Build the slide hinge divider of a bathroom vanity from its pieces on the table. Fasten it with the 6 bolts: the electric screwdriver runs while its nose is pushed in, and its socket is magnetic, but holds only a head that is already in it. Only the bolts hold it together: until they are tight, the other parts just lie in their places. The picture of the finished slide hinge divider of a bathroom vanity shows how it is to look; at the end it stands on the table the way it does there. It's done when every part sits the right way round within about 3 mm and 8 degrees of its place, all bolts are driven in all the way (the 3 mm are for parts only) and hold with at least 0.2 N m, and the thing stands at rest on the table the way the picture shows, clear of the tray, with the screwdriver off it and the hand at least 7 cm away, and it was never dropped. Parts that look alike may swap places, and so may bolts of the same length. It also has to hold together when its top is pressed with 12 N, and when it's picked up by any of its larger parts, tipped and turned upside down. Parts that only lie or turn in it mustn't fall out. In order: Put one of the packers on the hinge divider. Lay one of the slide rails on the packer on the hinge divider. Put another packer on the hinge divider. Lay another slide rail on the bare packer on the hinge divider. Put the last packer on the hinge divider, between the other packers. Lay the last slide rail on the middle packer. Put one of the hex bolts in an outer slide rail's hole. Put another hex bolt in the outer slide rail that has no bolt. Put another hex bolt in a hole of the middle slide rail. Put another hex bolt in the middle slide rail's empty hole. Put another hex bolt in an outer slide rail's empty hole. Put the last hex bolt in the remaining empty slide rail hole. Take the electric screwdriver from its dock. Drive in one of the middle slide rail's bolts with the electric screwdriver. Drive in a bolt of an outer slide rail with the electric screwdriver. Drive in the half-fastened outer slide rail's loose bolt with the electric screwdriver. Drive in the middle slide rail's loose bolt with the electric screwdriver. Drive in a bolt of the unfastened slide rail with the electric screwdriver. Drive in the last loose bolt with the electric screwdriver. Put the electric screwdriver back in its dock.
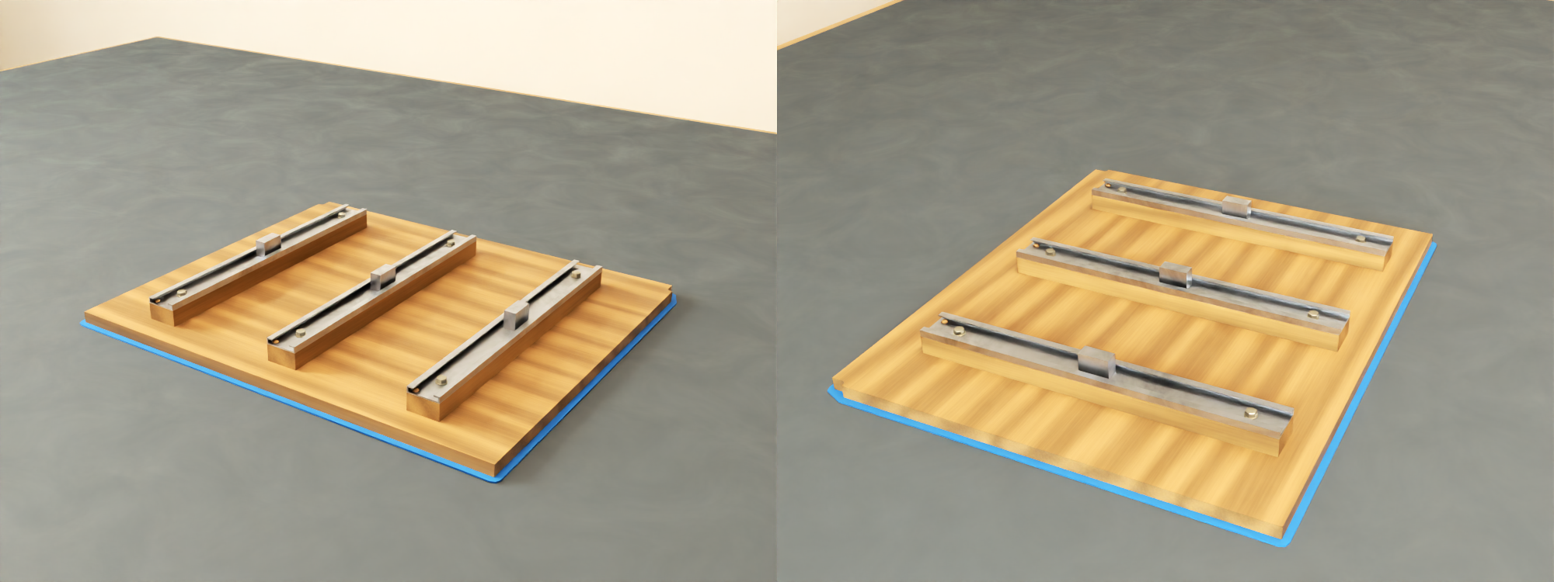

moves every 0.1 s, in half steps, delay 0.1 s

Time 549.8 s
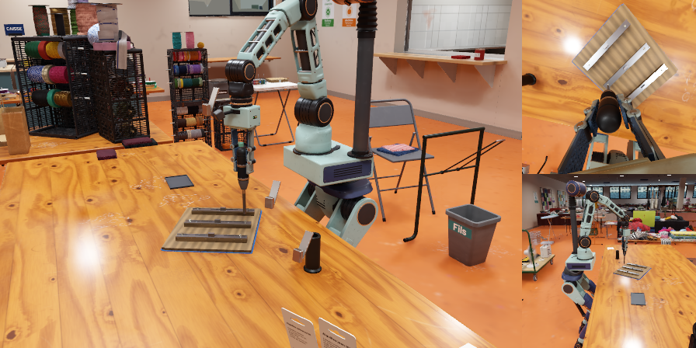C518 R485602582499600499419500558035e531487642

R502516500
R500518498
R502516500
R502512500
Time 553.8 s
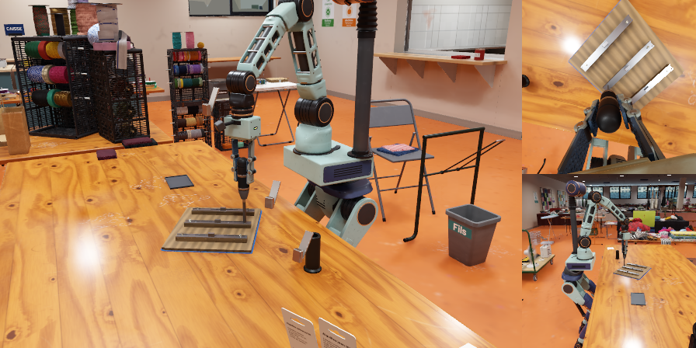C518 R485610582499600499419499558035e528489639

hold
R502508500
hold
R500510500
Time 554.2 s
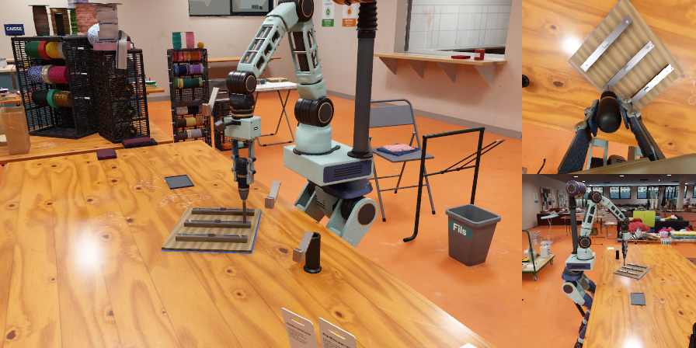C518 R485610582499600499419499558035e528489639

hold
hold
R502508500
hold
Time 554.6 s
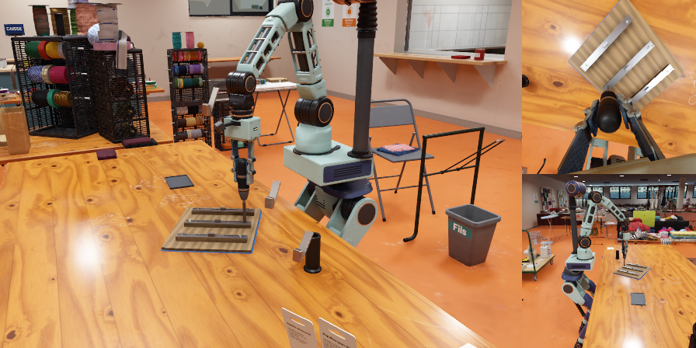C518 R485611582499600499419500558035e527489639

hold
R502508500
R502510500
hold
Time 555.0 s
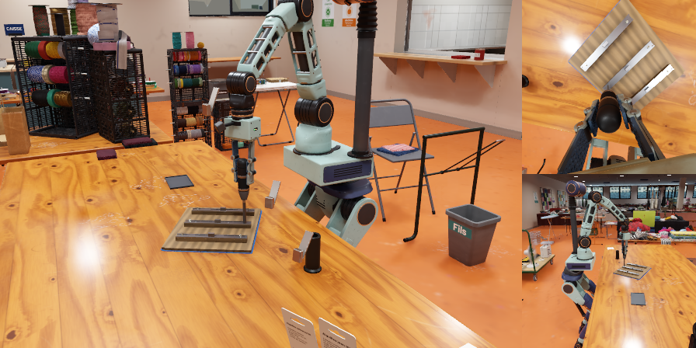C518 R485611582499600499419499558035e527489639

hold
hold
hold
hold
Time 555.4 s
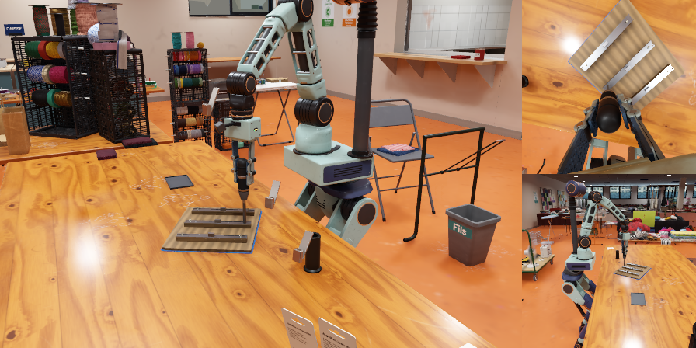C518 R485611582499600499419499558035e527489639

R502510500
hold
hold
hold
